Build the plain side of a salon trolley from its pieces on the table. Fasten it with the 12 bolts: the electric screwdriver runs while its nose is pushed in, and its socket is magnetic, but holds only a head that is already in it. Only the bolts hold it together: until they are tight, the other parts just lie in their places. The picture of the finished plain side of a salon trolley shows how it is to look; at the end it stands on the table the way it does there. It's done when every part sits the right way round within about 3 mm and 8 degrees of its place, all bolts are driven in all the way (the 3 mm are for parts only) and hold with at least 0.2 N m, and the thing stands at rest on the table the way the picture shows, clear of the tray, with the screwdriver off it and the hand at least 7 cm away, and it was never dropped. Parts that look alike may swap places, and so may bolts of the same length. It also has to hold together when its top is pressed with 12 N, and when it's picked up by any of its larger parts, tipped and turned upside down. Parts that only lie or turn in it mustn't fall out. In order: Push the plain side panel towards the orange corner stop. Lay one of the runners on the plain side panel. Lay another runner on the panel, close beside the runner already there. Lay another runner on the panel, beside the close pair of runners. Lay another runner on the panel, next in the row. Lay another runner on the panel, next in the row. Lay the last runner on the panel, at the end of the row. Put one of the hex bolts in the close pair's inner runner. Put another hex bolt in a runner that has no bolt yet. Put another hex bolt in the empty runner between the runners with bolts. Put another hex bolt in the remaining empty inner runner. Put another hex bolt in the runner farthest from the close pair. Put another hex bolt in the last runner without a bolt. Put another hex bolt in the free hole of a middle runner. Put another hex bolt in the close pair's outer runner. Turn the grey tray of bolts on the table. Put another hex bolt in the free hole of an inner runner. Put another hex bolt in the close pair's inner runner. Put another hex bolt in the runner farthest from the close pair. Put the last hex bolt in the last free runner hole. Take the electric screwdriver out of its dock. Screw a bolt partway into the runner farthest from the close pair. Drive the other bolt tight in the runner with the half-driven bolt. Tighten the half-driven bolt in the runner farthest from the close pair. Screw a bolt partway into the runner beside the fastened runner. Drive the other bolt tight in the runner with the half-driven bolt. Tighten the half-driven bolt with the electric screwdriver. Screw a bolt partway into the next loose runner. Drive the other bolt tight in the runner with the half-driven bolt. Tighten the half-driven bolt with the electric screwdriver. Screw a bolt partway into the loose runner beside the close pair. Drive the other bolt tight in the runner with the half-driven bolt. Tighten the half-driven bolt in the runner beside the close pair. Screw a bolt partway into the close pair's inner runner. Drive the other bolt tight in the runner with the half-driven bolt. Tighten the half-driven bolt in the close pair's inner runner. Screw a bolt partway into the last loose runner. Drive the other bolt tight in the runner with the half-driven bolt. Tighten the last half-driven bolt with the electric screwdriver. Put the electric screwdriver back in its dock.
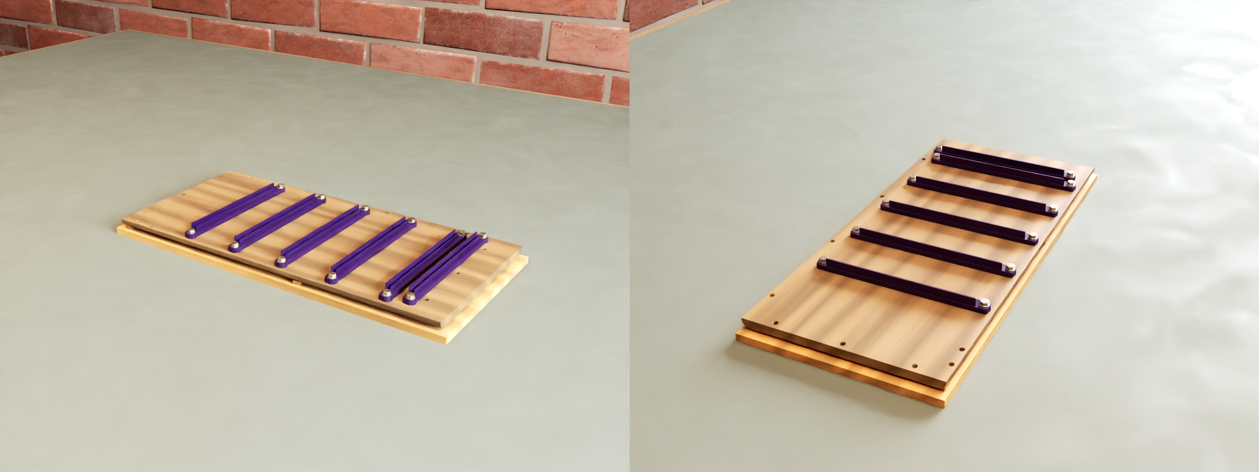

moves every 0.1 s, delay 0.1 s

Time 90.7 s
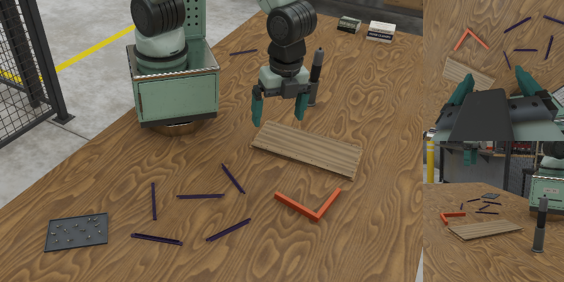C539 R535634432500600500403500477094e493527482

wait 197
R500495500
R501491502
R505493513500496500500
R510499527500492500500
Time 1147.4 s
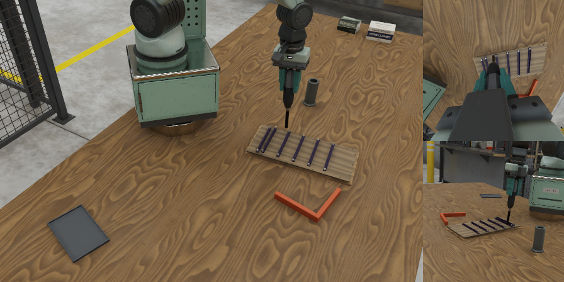C539 R557657501507600497590492457030e509531493

R501500498500500499500
R501500498
R501500499
R502500499499500500500
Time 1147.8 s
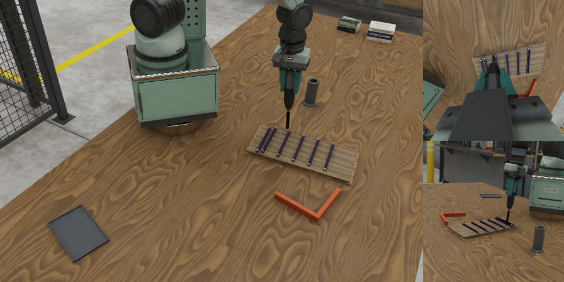C539 R558658501508600497590491457030e509531493

hold
R501499499
R501500499500500499500
R501500499
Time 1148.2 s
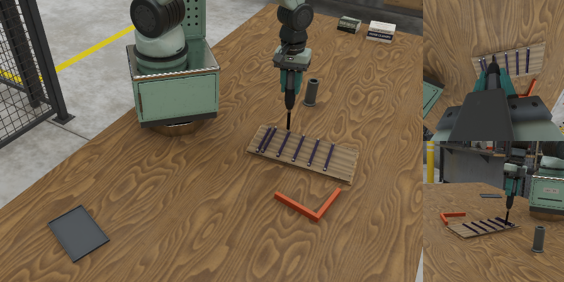C539 R558658500508600496590491457030e510531494

R501500499
R501500499
R500501500
R500501500
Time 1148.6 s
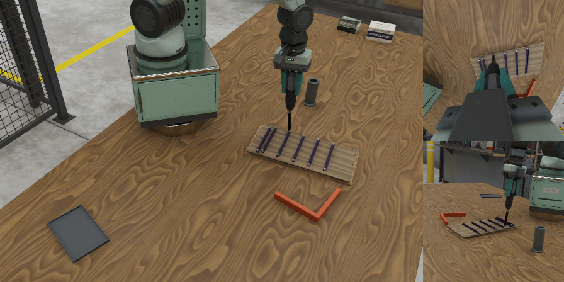C539 R559659500509600496590490457030e510531493

R500501500
R503501498501500502500
R506500496503500504500
R507500495504500505500
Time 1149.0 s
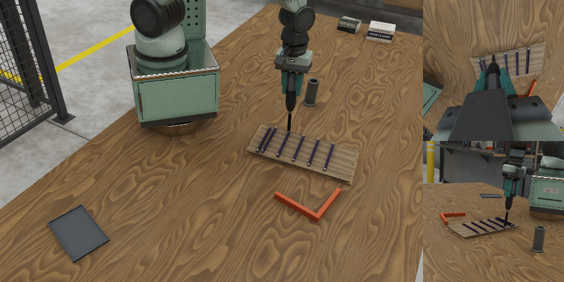C539 R560659499506600498590494457030e511533490

R506500495504500505500
R505500497
hold
hold
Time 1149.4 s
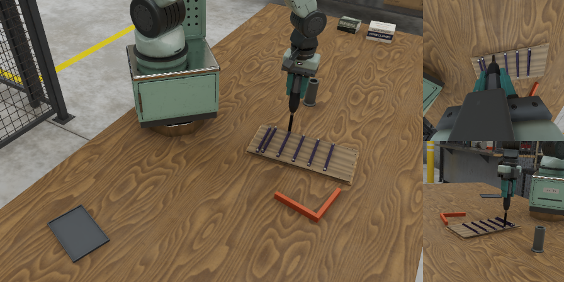C539 R562659498501600502590500457030e512536485

R500500500500500500500
hold
hold
hold
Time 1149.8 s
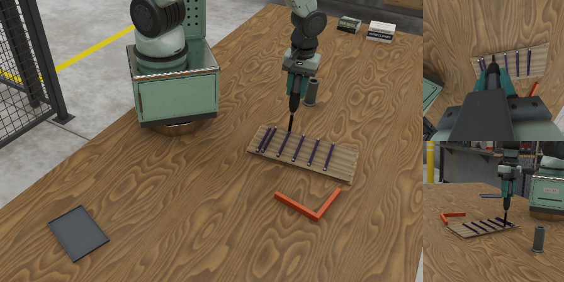C539 R562659498501600502590500457030e512536486

hold
hold
R500502500
R500505500
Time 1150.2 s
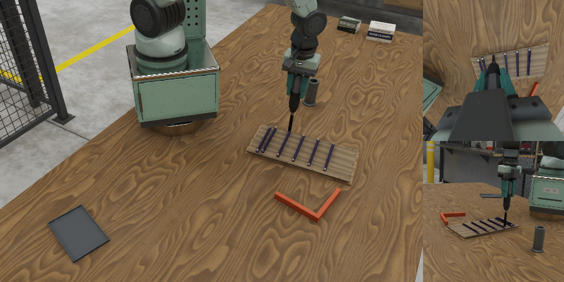C539 R562659498501600502590500457030e512536486

R500505500
hold
R500503500
hold
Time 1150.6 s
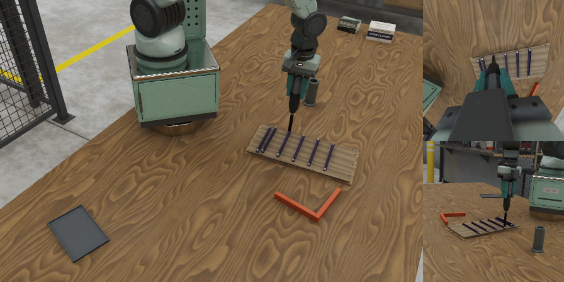C539 R562660498501600502590500457030e513536485

R500504500
hold
hold
hold
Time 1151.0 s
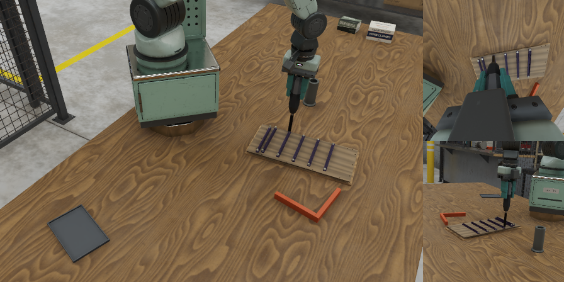C539 R562660498501600502590500457030e513537485

hold
R499504500
hold
hold
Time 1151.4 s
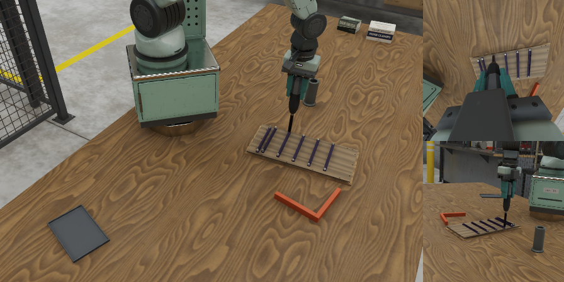C539 R562660498501600502590500457030e513537485

hold
hold
R500504500
hold
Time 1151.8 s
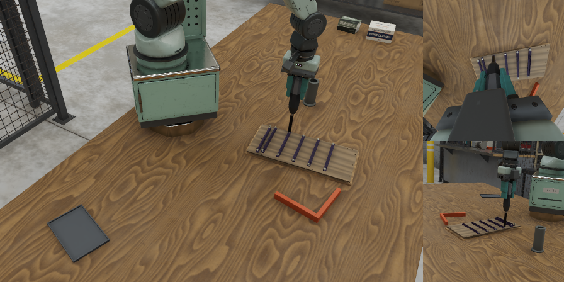C539 R562661498501600502590500457030e513537485

hold
hold
hold
hold
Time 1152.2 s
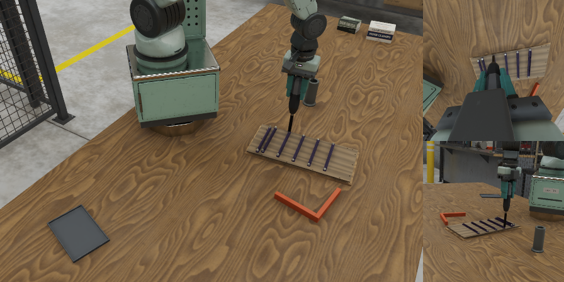C539 R562661498501600502590500457030e513537485

hold
R500504500
hold
hold
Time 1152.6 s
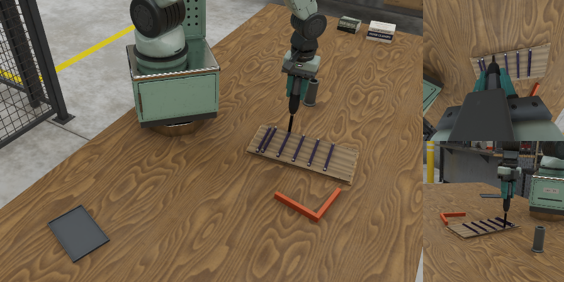C539 R562661498501600502590500457030e513537485

hold
hold
hold
hold
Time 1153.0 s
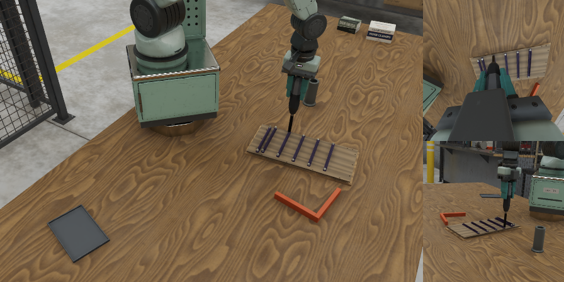C539 R562661498501600502590500457030e513537485

R499504500
hold
hold
hold
